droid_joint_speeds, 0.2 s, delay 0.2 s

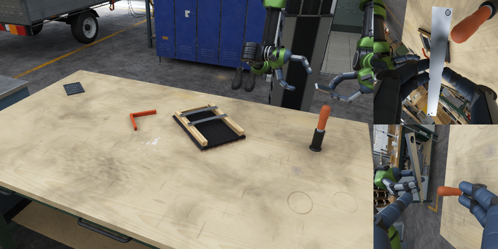R joints 23 0 123 92 -79 100, 549 -184 292, 64 59 -48, -3 -61 -79, 70, tips 0 -44 145, 12 43 147, -12 43 147. L joints -14 39 83 25 -101 -119, 614 -74 274, -36 -74 -56, 74 13 -66, 14, tips 0 16 144, 12 -15 146, -12 -15 146. Torso joints 583. Base. Camera 1652 -552 764, -85 -5 -53, -6 100 0

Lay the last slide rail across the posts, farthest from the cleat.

[0.16, -0.19, -0.04, 0.50, -0.45, -0.30, 0.45, 0.000, 0.000, 0.000, 0.000, 0.000, 0.000, 0.000, 0.000, 0.000, 0.06, -0.31, 0.18, 0.49, 0.05, 0.23, 1.00, 0.000, 0.000, 0.000, 0.000, 0.000, 0.000, 0.000, 0.000, 0.000, 0.000, 0.000, 0.000, 0.00]
